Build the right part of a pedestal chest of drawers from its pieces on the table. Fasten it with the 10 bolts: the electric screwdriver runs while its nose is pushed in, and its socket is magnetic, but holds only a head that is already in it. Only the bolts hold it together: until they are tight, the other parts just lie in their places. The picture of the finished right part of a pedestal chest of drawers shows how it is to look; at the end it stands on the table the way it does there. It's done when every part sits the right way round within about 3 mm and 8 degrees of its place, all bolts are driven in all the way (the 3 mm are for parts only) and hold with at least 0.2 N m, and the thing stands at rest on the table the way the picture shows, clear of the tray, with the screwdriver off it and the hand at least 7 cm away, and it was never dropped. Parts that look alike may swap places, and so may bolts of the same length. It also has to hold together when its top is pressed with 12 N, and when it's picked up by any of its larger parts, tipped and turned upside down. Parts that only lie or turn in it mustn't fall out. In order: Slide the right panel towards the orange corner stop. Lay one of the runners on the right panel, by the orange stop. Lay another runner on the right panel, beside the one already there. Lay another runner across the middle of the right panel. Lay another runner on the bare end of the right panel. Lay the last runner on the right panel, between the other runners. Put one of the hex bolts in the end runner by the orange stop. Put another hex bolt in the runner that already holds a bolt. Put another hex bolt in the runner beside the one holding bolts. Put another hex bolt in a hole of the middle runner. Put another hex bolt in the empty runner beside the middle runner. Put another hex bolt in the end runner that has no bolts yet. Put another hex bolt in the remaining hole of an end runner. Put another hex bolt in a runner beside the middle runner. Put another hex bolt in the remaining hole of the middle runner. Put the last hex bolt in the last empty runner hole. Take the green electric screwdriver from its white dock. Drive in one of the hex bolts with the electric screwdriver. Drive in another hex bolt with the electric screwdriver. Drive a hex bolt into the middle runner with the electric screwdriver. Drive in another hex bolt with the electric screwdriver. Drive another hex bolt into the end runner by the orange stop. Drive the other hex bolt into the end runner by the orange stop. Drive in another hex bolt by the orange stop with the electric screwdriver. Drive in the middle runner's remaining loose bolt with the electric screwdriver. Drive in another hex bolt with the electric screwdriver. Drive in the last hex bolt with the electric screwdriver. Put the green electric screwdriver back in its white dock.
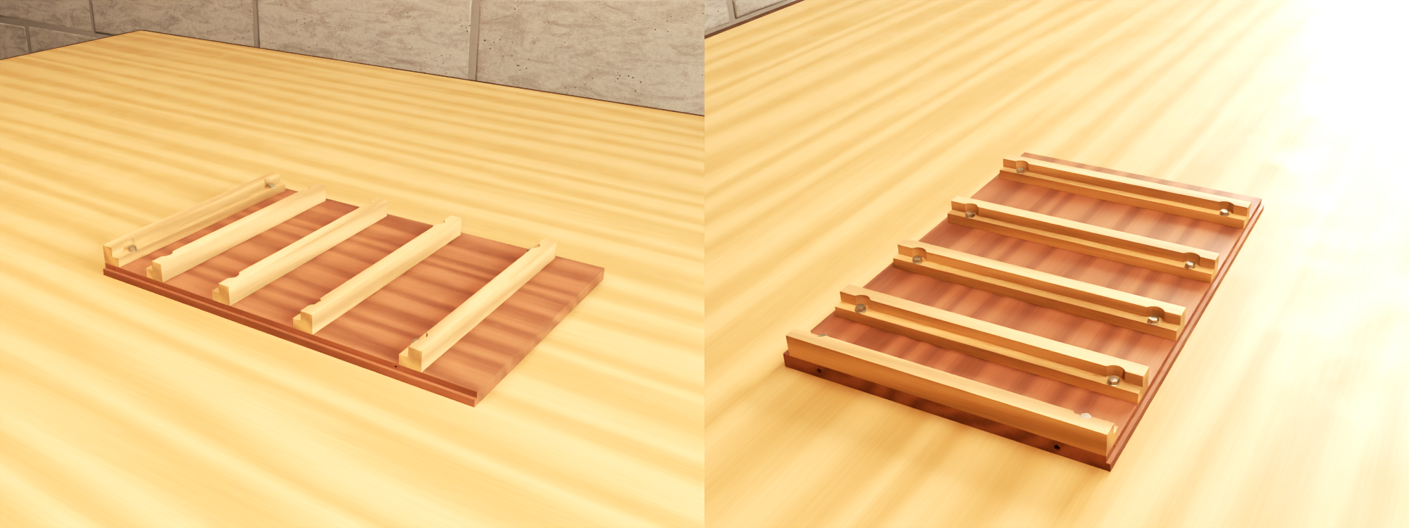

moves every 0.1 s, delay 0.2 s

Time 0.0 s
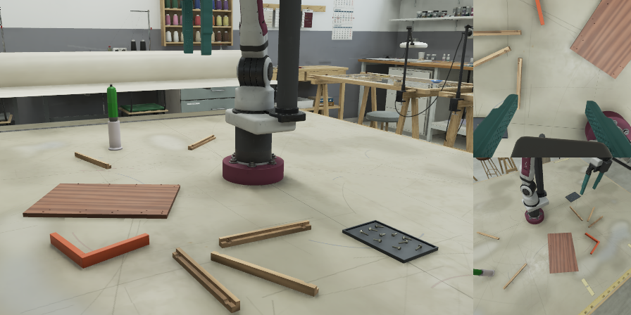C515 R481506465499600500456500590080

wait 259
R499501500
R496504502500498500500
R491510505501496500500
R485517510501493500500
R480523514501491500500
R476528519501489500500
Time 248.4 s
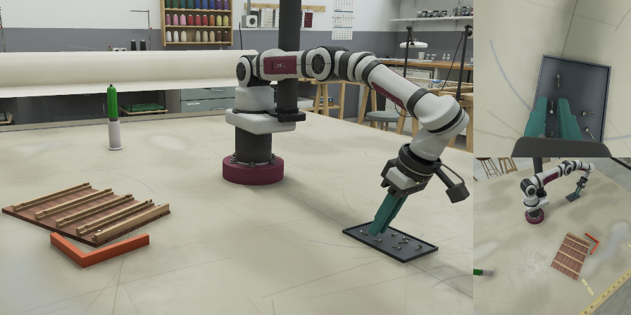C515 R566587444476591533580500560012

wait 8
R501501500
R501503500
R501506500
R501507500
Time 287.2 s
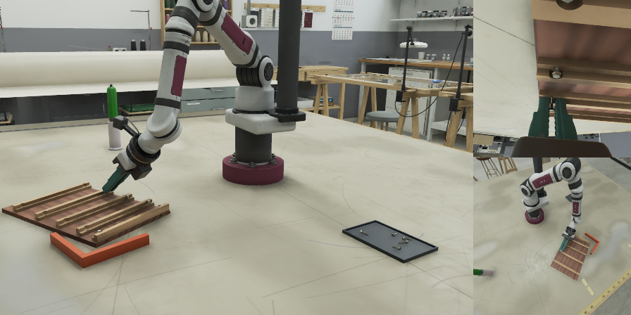C515 R424585500439568540445500417006

hold
R500502500
R500503500
hold
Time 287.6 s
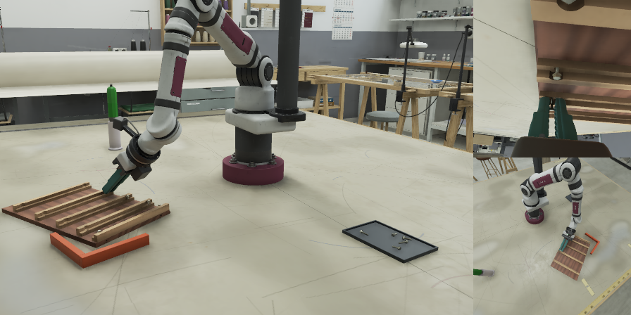C515 R424586500439568540445500417006

R500501499
hold
hold
hold
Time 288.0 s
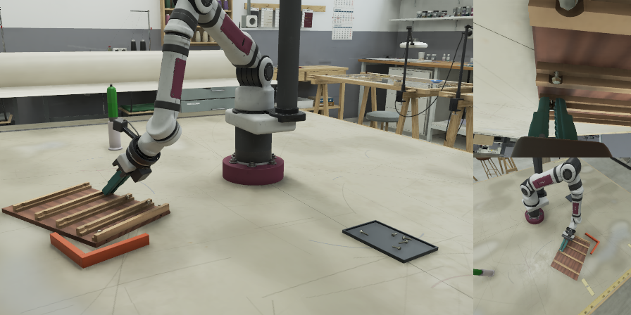C515 R424587500439568541444500417006

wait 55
R500501499500499500515
R500501499500499500506
hold
hold
hold
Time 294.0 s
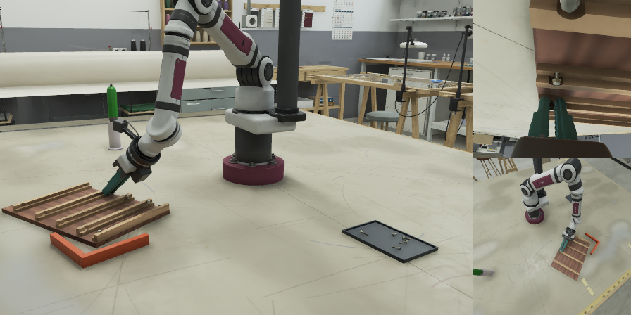C515 R424587500438568541445500416007

R500497501
R501494501
R502491498500500499500
R503487495501500498503
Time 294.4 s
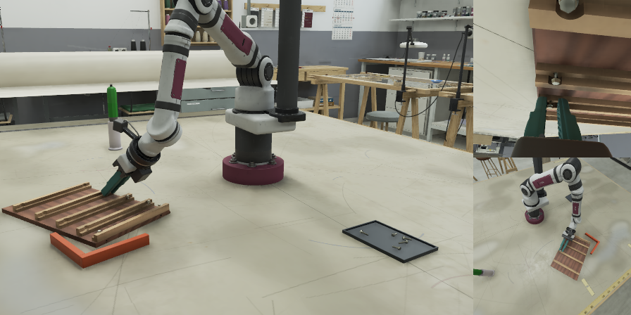C515 R424586500438568540445500416012

R509486489502498496500
R517489482503497493500
R526494475504495490497
R533498468505493487500
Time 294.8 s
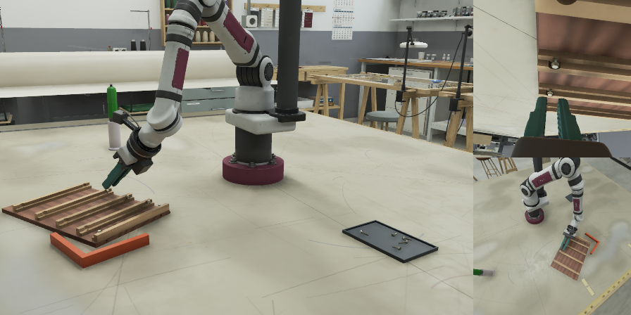C515 R427581496441570540447504415015

R538500465505492485500
R542501466505492484500
R544502469505492483500
R544503472504491483500
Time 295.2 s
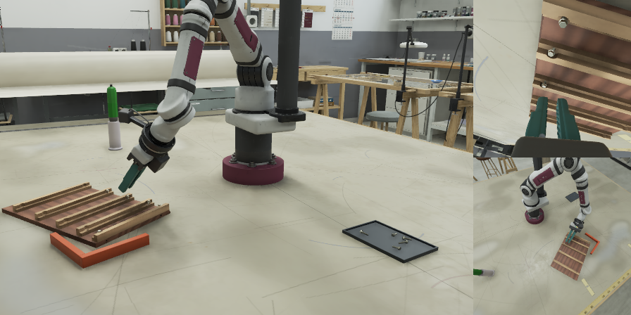C515 R440579484449576540457518412010

R545502475503491483500
R546500477503491483500
R546499477503490482500
R546500475502490482500
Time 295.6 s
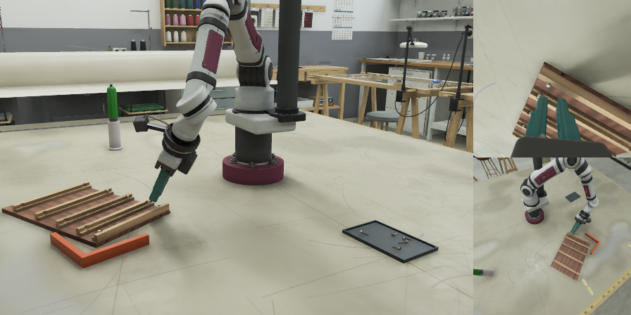C515 R462580471464584540477534409010

R547500477501490483500
R549499480501490483500
R550499481501490483500
R550500482500490483500
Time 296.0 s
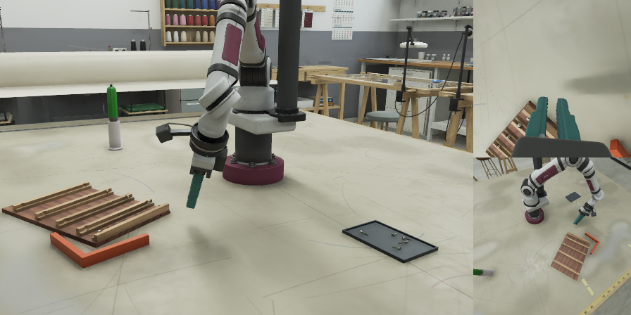C515 R479579462477589539498539408010

R551500483500490483500
R551500484499490483500
R550502486498490484500
R549503488498490484500
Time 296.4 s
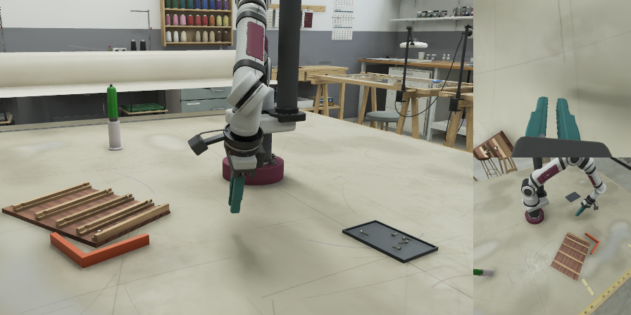C515 R501579454493592538522539410010

R549503490498490484500
R550502491498491485500
R552501494497491486500
R553500496496491486500
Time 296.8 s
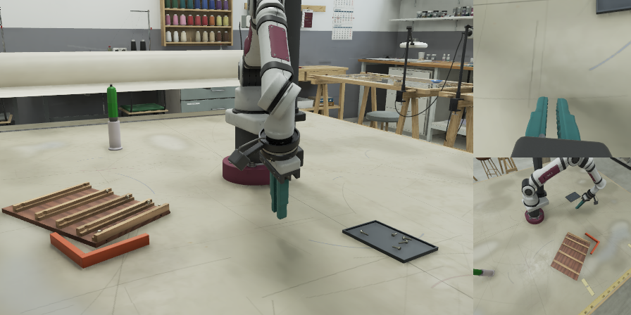C515 R526580449510593536546528416010

R554500498497492486500
R555500500497492486500
R554500502496492486500
R551500502496493487500
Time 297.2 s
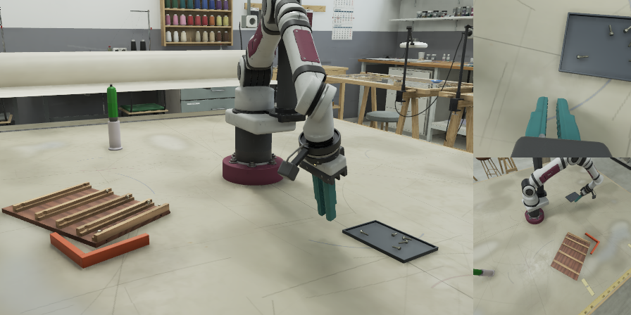C515 R546580447521591535560516422010

R545503503496494489500
R539508505496495490500
R528511506497496492500
R517512504498498495500
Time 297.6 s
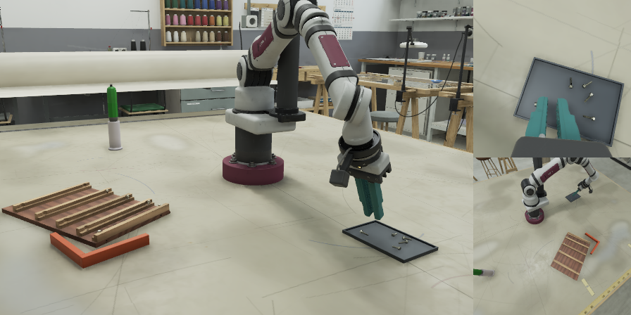C515 R570581449534588533571499430010

R508512502499499497500
R503510500
R501505499
R500502500
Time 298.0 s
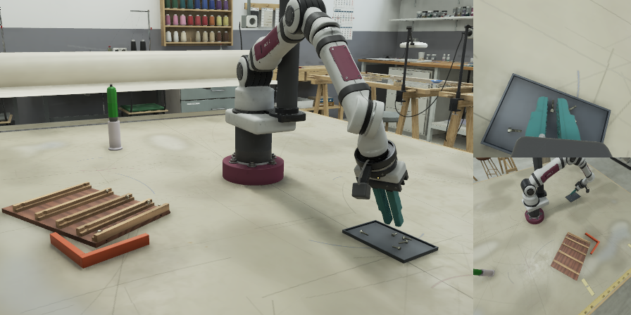C515 R576586451538587533573493432010

hold
hold
hold
hold
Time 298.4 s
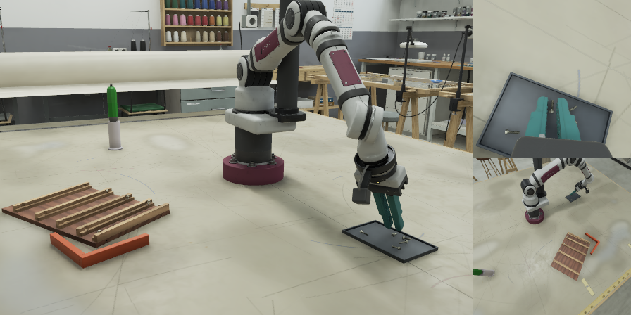C515 R576587450539586532573493432010

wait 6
R501502500
R501504499
R500506499
R499506499
R499505499
R500504499
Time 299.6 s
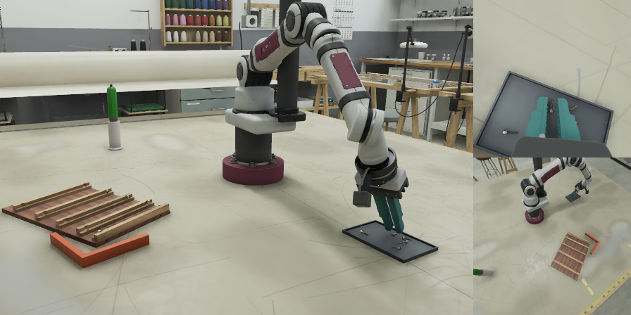C515 R577588450538586532573493432010

hold
hold
R500500500500500500490
hold
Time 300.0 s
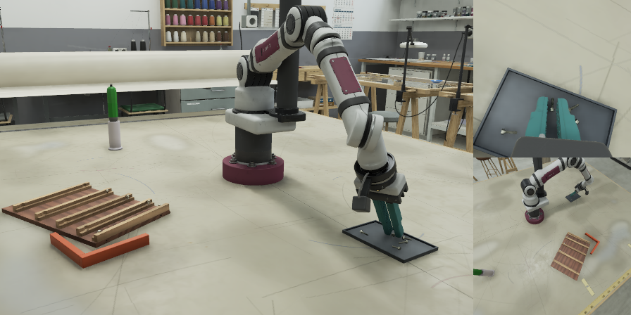C515 R577590450539586532573493432010

hold
hold
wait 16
R500498500
R500495500
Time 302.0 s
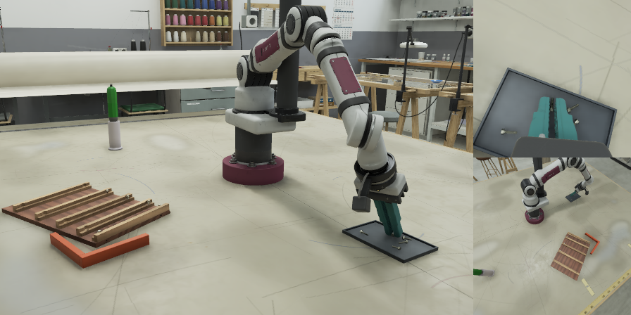C515 R577590450538586532573493432006

R499491500
R495486499501501501500
R489483497501502503500
R479485496502503505500
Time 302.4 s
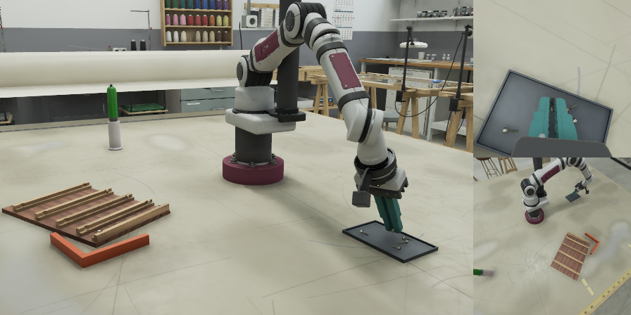C515 R576586450538587532573493432006

R467490496503504507500
R455496497504506510500
R447499499505507512500
R445499501505507513500
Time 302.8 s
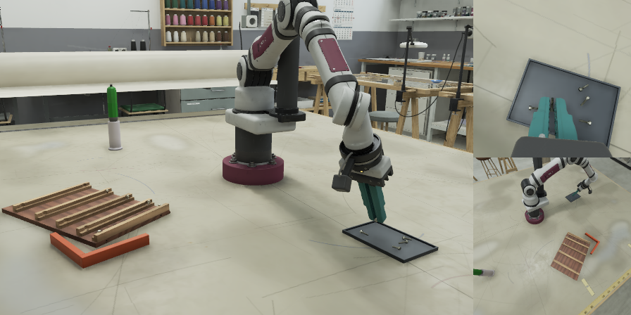C515 R565581448533588533569501428006

R445499502504507513500
R446499503504508513500
R446500505504508514500
R445500507503508515500
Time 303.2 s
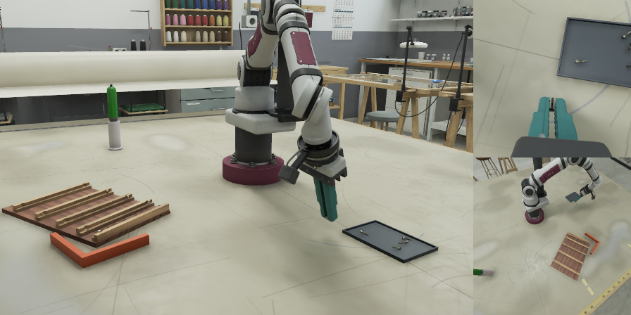C515 R538581448520591535557518420006

R446500509503509515500
R447500510503509515500
R447500512503509516500
R447500514502509516500
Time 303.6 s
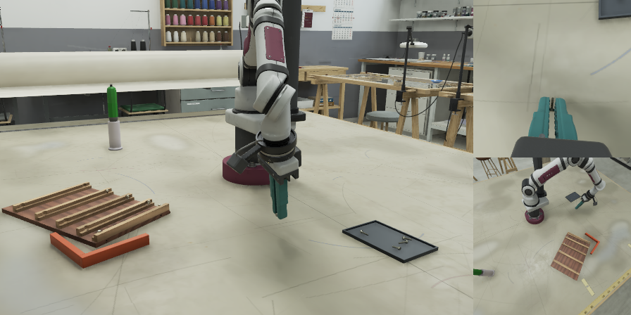C515 R515580452506593537540532414006

R448500515502509516500
R449500517502509517500
R450499518501509518500
R451498520500509517500
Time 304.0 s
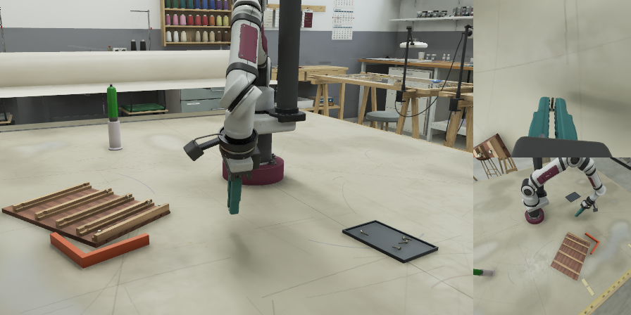C515 R495580457493592539521540411006

R450498522500510517500
R447499522499510518500
R446499522499509518500
R449499523499509517500
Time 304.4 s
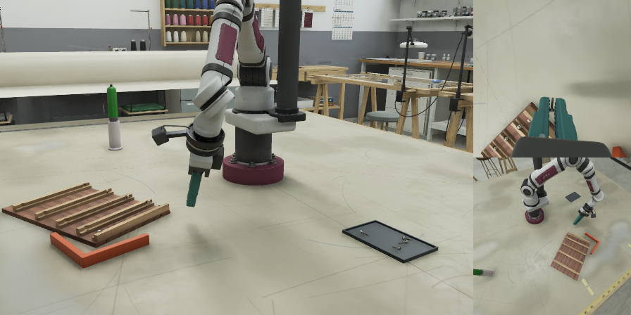C515 R473580466477588541497541409006

R452499524498509517500
R452498525497508517500
R453497526497507517500
R455498527497507517500
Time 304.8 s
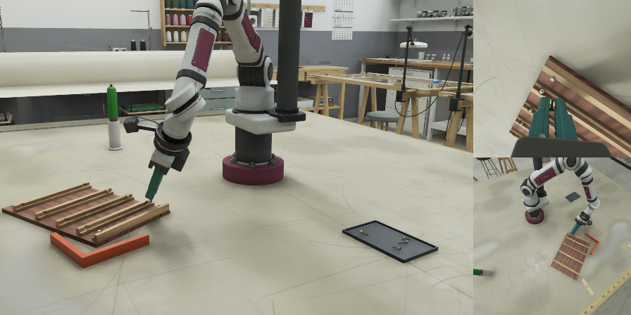C515 R449579477460582542473533410006

R457499528497507516500
R458499531497507516500
R459499534496507516500
R460498536496506515500
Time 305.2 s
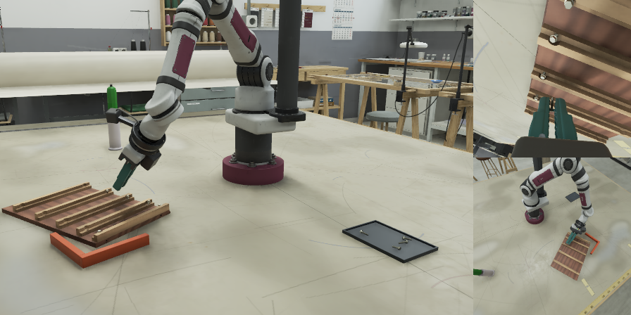C515 R432578488449575543458522412006

R464499535496505514500
R470503530496505512500
R476507523497503509500
R485511516498502506500
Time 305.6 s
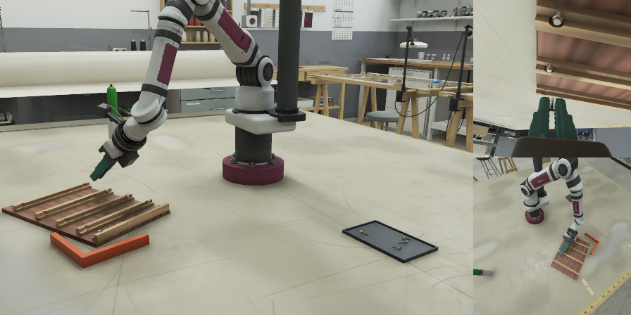C515 R415578503438566543448506415006

R493513510
R498511505
R500507501500500501500
R500504500
